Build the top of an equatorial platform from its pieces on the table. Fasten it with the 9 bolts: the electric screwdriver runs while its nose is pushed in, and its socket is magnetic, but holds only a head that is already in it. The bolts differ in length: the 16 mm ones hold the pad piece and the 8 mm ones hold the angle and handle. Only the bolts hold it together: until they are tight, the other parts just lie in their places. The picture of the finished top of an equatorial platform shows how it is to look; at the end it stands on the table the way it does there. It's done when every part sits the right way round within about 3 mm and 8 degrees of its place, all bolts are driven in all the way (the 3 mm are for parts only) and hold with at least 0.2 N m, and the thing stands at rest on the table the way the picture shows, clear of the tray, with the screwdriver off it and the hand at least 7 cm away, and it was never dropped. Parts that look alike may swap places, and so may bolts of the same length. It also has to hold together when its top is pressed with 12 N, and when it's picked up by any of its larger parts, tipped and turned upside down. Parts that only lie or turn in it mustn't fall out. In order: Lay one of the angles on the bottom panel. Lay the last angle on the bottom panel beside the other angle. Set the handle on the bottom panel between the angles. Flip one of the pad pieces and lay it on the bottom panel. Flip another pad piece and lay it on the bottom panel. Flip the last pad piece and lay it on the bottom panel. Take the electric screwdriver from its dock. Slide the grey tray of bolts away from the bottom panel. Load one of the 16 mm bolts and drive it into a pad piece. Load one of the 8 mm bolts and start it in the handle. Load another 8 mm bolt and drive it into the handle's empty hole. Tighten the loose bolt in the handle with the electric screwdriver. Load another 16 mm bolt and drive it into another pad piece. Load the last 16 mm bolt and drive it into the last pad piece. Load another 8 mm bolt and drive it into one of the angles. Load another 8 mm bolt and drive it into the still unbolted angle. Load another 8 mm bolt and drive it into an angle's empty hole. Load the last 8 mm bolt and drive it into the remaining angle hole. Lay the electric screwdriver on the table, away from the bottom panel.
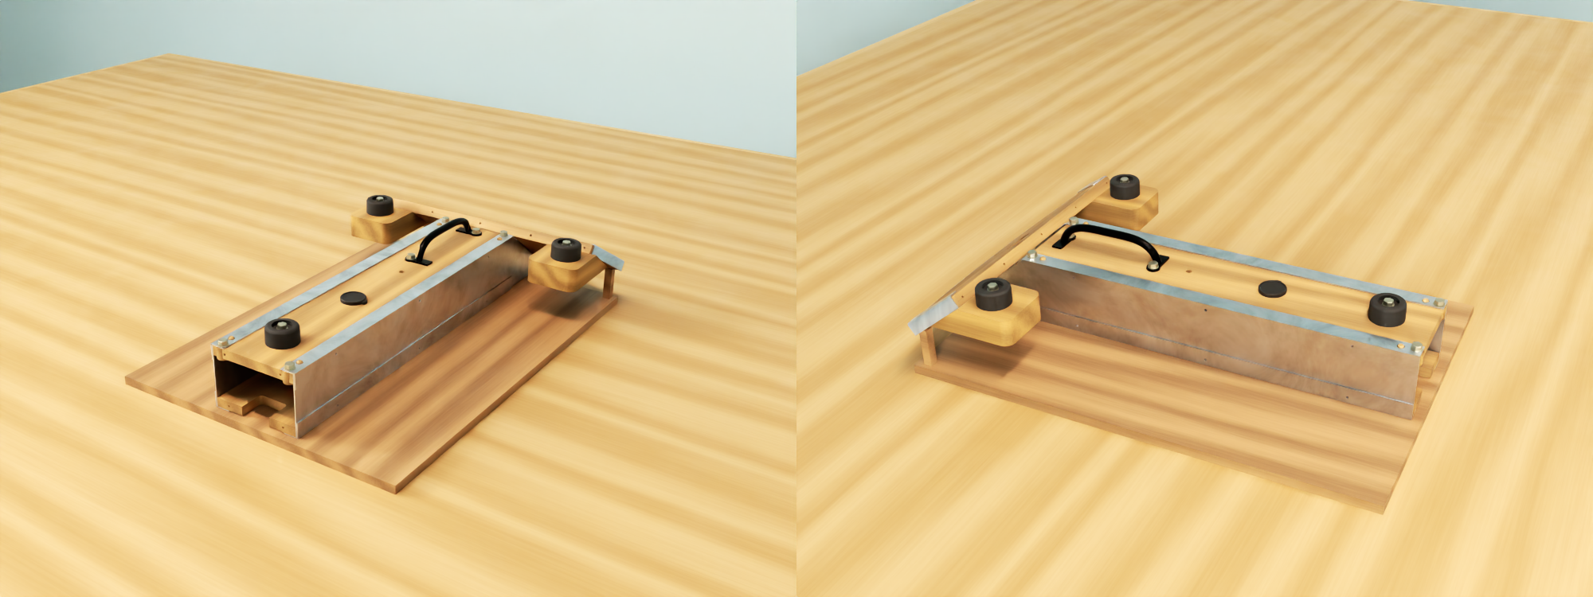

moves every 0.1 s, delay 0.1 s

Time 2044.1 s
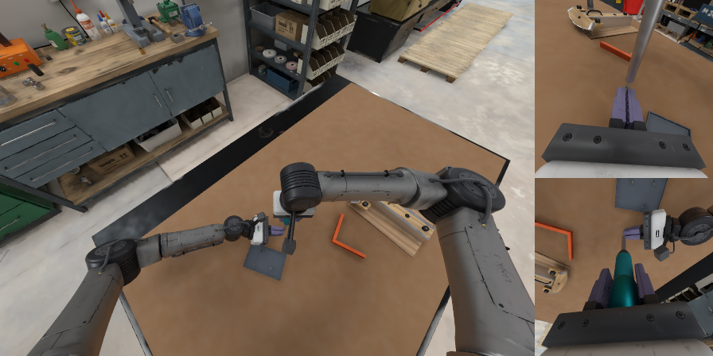C560 R515624292499600502400499497034e597587289 L515673292596527500501499400002e401632260 E500560

hold
hold
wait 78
R500500500
R500502500
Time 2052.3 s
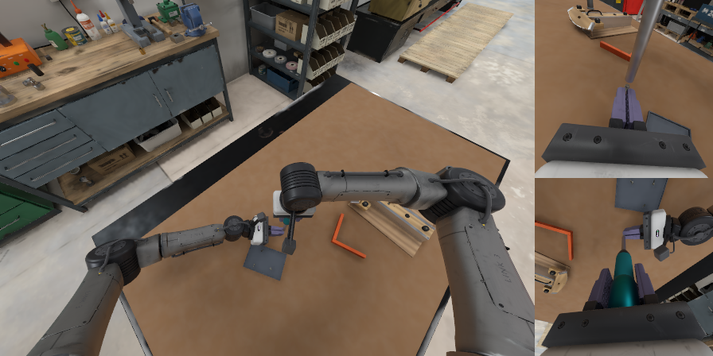C560 R515624292499600502400499497034e597587289 L515673292596527500500499400002e401632260 E500560

R500504500
R499505500
R499504501
R500503501
